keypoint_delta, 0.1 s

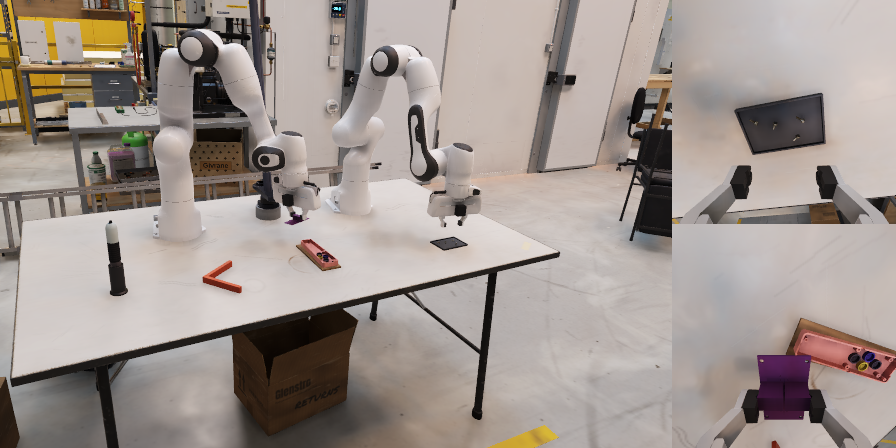R -101 635 1669, 10 99 -4, 74 -10 -66, 40. L 453 662 1728, 0 100 0, 95 0 31, 56. Camera 746, 2 37 93, 100 -5 0

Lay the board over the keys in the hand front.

R516500481528495478462504523 L500500500
